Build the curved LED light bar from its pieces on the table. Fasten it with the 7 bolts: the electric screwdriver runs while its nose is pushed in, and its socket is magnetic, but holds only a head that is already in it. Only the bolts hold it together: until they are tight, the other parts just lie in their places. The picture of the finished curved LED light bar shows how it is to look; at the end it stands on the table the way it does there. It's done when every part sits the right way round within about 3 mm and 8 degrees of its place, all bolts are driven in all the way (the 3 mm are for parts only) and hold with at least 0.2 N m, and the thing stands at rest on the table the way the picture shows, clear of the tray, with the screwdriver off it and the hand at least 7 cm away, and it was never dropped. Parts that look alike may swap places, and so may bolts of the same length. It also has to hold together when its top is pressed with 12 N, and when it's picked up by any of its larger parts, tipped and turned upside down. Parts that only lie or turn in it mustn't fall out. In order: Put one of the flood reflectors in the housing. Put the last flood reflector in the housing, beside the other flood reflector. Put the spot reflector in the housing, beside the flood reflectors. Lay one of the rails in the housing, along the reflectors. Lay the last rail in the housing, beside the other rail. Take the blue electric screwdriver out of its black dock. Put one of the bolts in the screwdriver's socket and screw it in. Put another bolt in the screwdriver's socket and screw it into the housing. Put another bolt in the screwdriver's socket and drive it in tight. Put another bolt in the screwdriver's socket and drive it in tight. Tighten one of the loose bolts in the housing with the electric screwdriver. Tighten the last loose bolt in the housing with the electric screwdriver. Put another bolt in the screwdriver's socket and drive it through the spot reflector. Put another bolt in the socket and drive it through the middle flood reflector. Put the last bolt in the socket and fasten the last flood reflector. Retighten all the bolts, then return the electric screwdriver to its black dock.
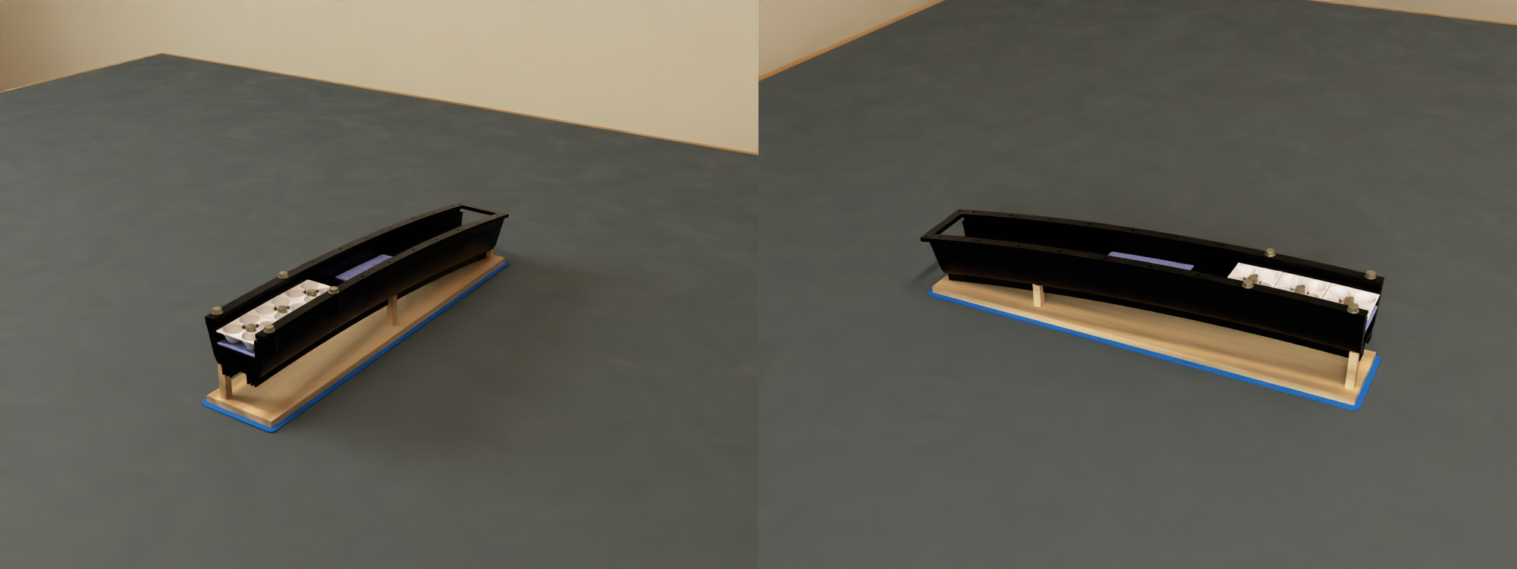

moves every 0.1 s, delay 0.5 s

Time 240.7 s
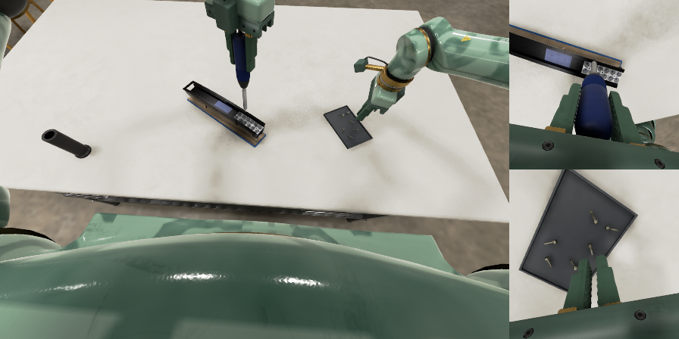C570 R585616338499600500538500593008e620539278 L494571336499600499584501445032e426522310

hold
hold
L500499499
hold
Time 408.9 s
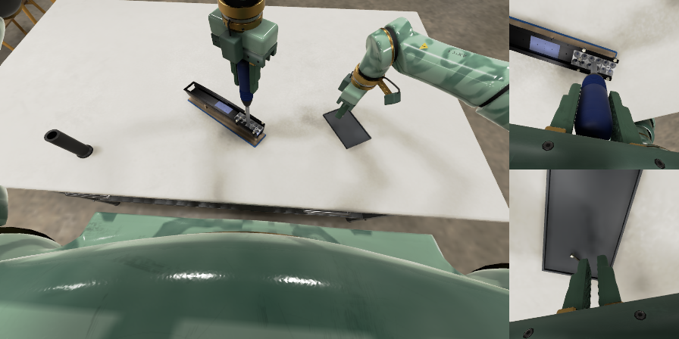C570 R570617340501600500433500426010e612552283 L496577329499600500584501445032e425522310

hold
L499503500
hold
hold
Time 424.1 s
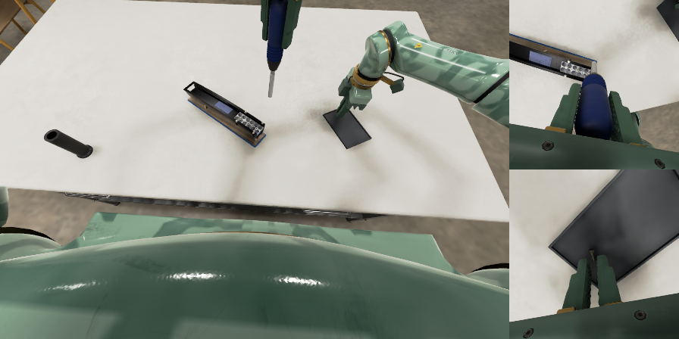C570 R573622345500600500485500401010e610552285 L511557334499600499584501445032e443509308

hold
R500500499500500500495
hold
hold
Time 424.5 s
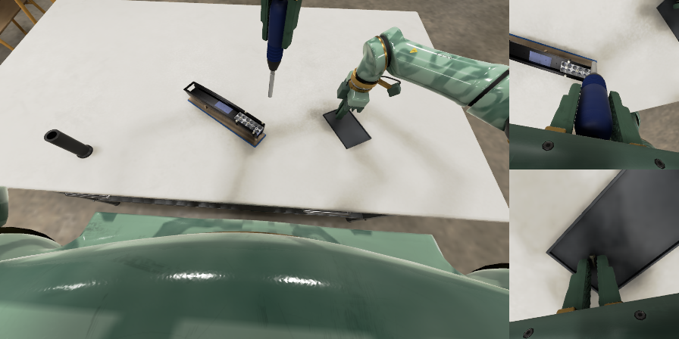C570 R573624345500600500485500401010e609553285 L511557334499600500584501445032e443509308

hold
hold
hold
hold
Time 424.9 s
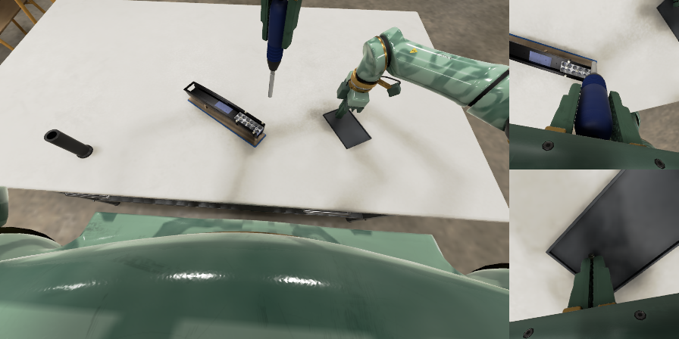C570 R573624345501600500485500401002e610553285 L511557334499600499584501445032e443509308

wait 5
R500498500
R500495499
R498490499501498501500
R495488499502494503500
R490487498504487506500
R484488497507478509500
R477490495512469513500
R473491494516464514500
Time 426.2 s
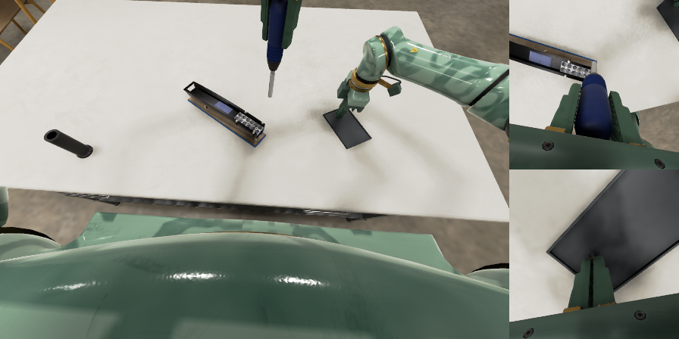C570 R573623344500600500485500401002e610552285 L511557334499600499584501445032e443509308

R472490493520461514500
R471490493523461513500
R471490493526461512500
R471489493529463511500
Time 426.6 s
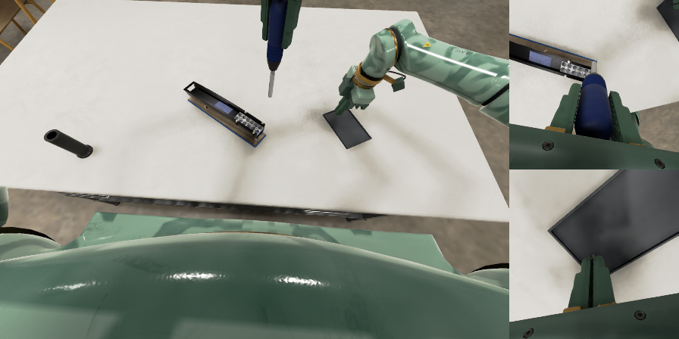C570 R568618344490599507509508401002e615552281 L511557334499600499584501445032e443509308

R471488492531464509500
R471487492534467507500e509508483
R472486492536469506500
R472486492538471505500
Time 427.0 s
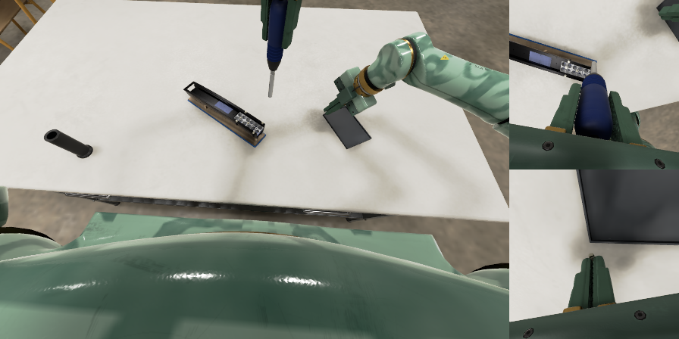C570 R555614341460589524559545433002e621555272 L511557334499600499584501445032e443509308

R473486492541474504500
R473487492542477504500
R474486492544480503500
R474486492545483502500
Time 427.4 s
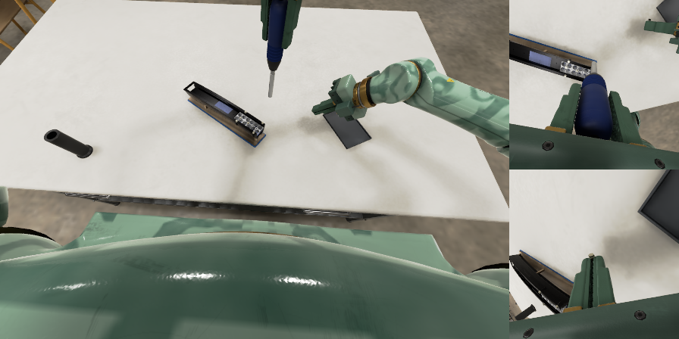C570 R545610339439571535572568486002e624559265 L511557334499600499584501445032e443509308

R474487492544487501500
R476488492542491500500 L504498498
R480490493537495500500 L510497498
R486492495527497501500 L517497498
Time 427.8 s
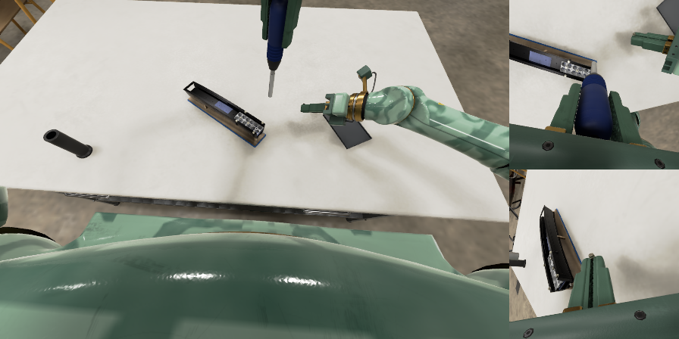C570 R532603336420540544560556558002e624566259 L511556334499600499584501445032e443509308

R493496497514499501500 L521498498
L520499498
L516500498
L511500498
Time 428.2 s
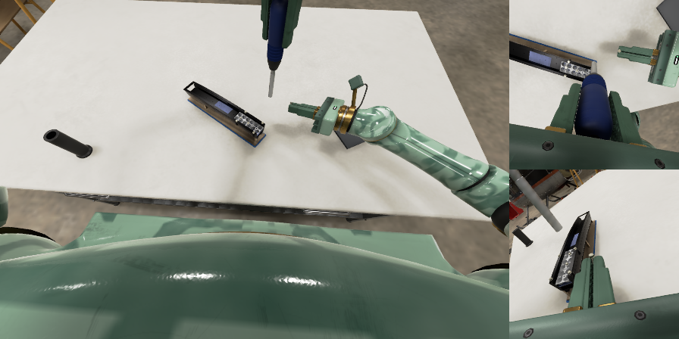C570 R523598333413513548549511587002e616584251 L513556334499600499584500445032e445508308

hold
hold
hold
hold
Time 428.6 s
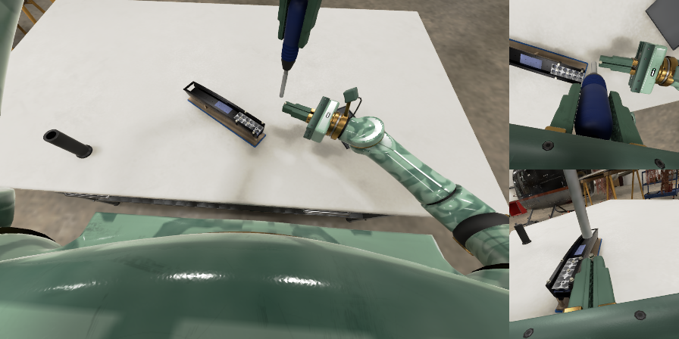C570 R521597333413506548548500588002e612590248 L521556334499600499584501445032e453509307

hold
hold
hold
hold
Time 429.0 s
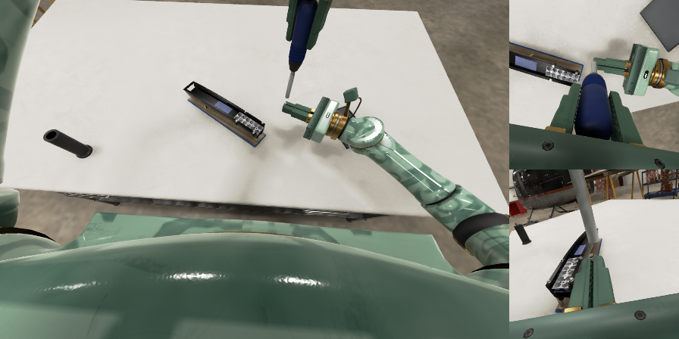C570 R521597332413507548548501588002e612590248 L522556333499600499584501445032e455509307

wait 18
L500499499
L499501497
L498504496
L497505496
L498504497
L499503498
L500503498
L500502499
L500501499
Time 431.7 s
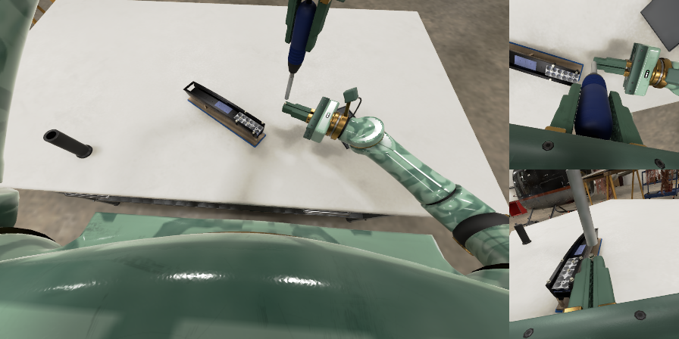C570 R521597332413507548548501588002e612590248 L522558332499600500584501445032e453509307

L500501499
L500503499
L499505499
L499506499
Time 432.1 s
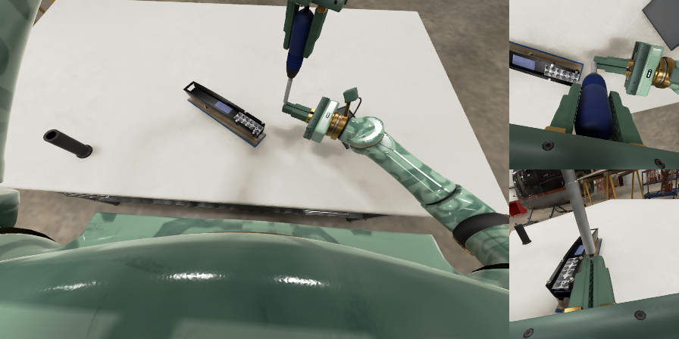C570 R521597332413507548548501588002e612590248 L521560332499600500584501445032e453510308

L500505500
hold
hold
L499502499
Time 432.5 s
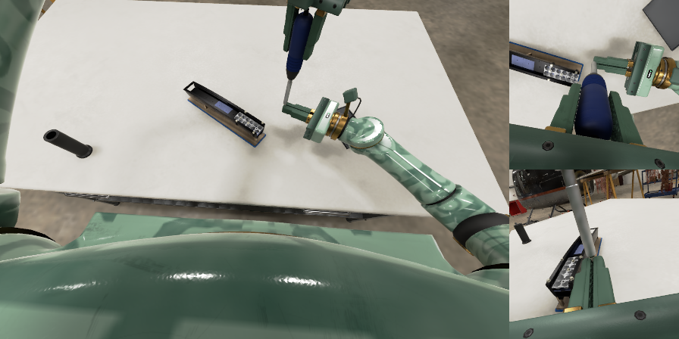C570 R521598332413507548548501588002e612590248 L521561332499600500584501445032e452511308

hold
hold
hold
L500501499
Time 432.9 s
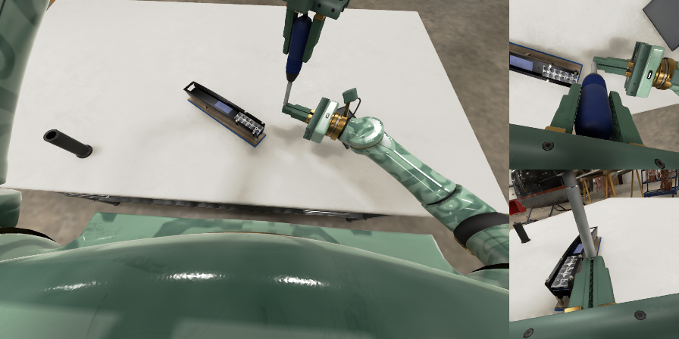C570 R521597333413507548548501588001e612589248 L521562332499600499584500445032e453511308

L500499499
L500498499
L500498499
L500498499
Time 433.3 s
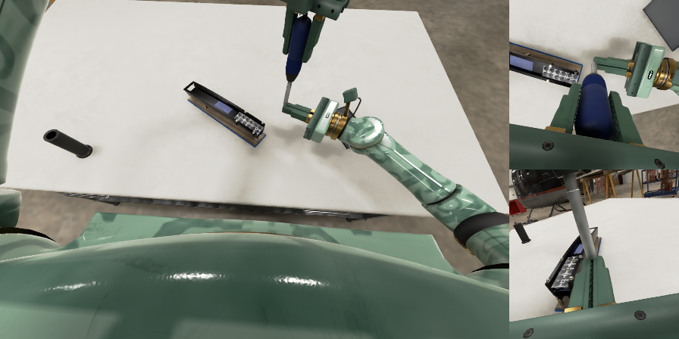C570 R521597333413507548548501588002e612589248 L521562332499600499584500445032e452511308

hold
hold
hold
hold
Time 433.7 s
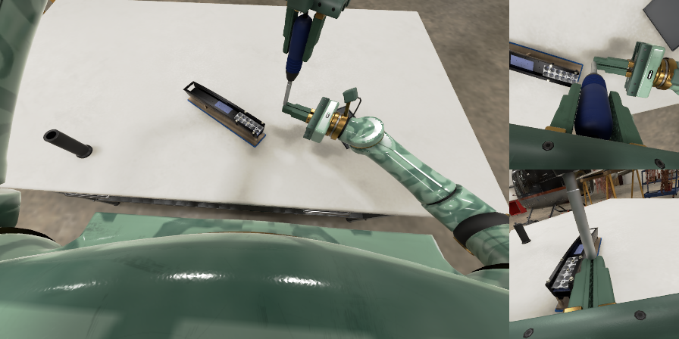C570 R521597333413507548548501588002e612589248 L521561332499600499584501445032e453511308

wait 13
R499499500500500500515
R499499500500500500508
hold
hold
R502499498 L500497499
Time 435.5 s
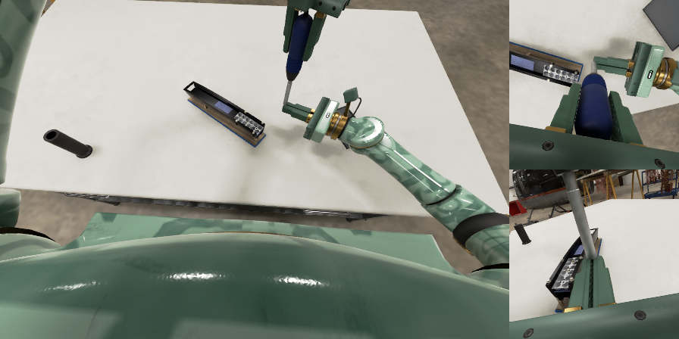C570 R521597332413507548548501588002e612590248 L521561332499600500584501445032e453511308

R504499497 L499495499
R509497496498500499500 L496494498
R516495494494500497500 L490496495
R521491493488500494508 L482501492
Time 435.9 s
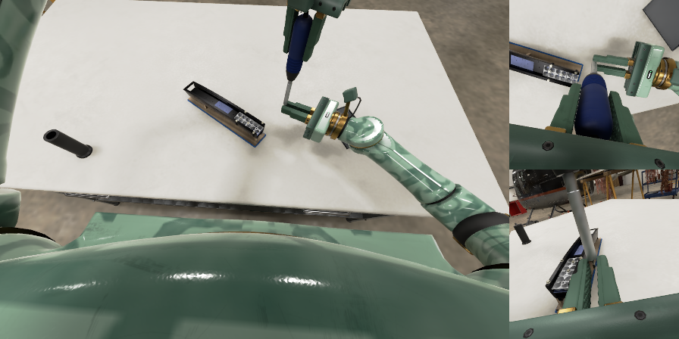C570 R521597333413507548548501588009e612590248 L521561332499600499584501445032e453511308

R526485494480502491500 L473508488
R530482495474504488514e534432514 L468514486
R533481497471507486500 L469518486e466512504
R534481498469509484508 L473520487
